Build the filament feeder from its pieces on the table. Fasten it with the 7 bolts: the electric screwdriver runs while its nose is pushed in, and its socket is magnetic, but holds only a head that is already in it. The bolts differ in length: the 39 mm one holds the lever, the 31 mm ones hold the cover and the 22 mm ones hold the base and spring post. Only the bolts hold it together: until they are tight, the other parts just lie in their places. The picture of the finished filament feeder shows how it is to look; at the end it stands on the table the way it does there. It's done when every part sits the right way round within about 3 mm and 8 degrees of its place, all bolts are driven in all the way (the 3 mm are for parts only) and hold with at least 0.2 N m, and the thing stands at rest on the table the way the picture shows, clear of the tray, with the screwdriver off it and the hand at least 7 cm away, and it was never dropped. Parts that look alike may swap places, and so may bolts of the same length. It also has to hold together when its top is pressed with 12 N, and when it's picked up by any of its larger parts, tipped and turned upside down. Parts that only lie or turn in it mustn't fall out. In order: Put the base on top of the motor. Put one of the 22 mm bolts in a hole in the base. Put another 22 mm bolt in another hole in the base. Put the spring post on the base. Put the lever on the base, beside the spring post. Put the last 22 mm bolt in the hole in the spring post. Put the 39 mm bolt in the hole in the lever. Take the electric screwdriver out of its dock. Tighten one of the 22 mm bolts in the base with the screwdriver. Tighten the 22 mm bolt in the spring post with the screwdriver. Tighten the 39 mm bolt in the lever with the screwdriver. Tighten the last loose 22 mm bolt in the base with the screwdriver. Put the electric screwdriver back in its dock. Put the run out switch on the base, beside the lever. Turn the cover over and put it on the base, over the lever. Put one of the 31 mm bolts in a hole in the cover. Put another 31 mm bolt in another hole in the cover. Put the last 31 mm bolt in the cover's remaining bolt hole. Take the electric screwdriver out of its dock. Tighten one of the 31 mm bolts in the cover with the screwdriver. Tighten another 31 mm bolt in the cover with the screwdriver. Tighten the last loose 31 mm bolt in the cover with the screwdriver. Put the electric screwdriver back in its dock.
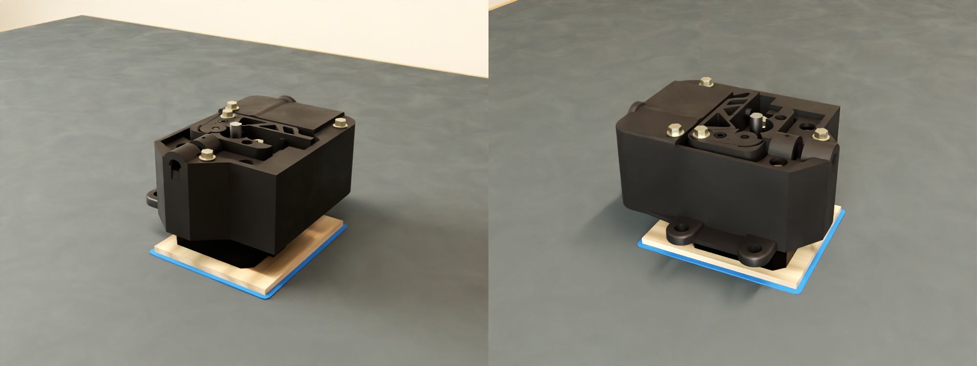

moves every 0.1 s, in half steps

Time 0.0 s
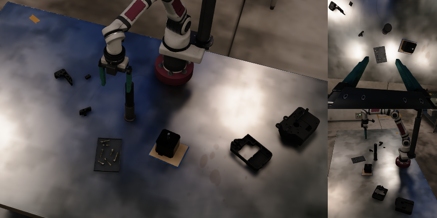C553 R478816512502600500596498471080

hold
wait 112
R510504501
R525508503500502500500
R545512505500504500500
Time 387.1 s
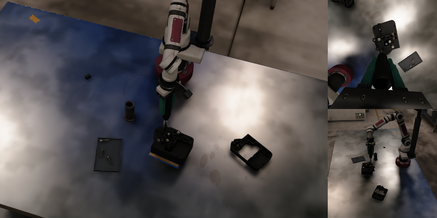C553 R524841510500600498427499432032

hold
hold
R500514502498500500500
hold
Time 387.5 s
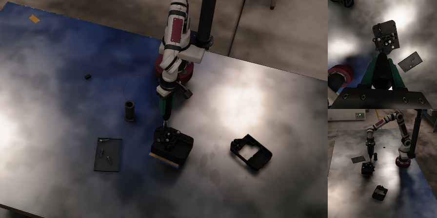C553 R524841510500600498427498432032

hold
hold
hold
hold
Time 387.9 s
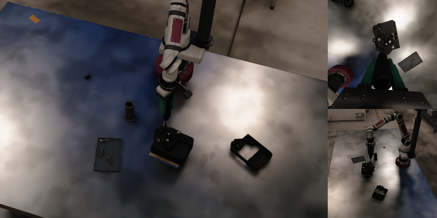C553 R524841510500600498427498432032

R498514500
R498512500
hold
R500512500
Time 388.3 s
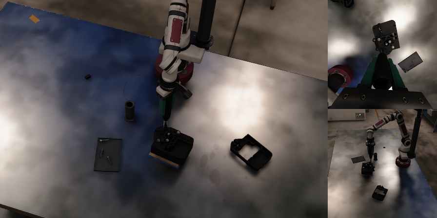C553 R524842510500600498427499432032

R500514500
hold
hold
hold
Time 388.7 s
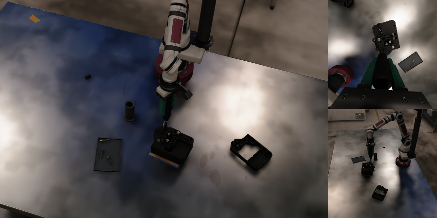C553 R524842510500600498427498432032

hold
hold
R498512500
hold
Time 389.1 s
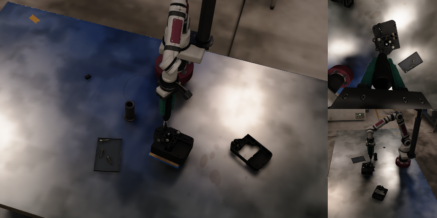C553 R524842510500600498427499431032

R500514500
hold
hold
hold
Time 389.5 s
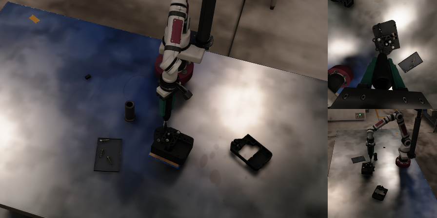C553 R524842510500600498427498432032

hold
hold
hold
hold
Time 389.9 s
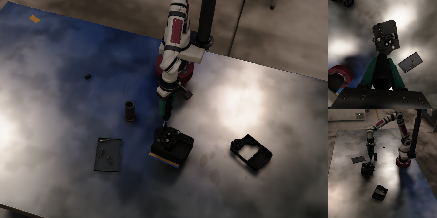C553 R524842510500600498427498432032

hold
hold
R498514500
hold
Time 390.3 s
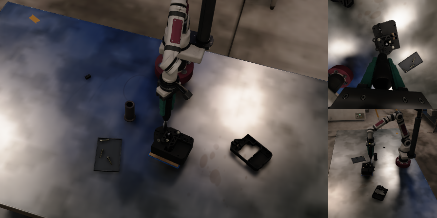C553 R524842510500600498427499432032

hold
hold
hold
hold
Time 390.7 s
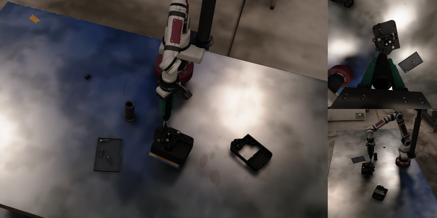C553 R524842510500600498427499432032

hold
hold
hold
hold
